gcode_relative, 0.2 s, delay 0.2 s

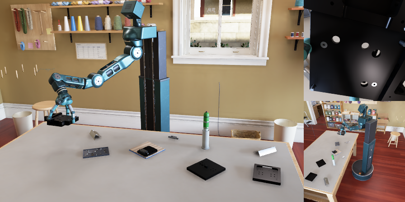R 656 -2 933, 13 1 -99, 25 -97 2, 134, tips 0 -74 154, 74 43 151, -57 33 153. Base. Camera 1413 1521 1548, -67 -68 -30, -70 71 -3

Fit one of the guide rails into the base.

G91 G1 X4.9 Y22.2 Z-5.1 A-1.6 B-2.5 C7.6 S118.6
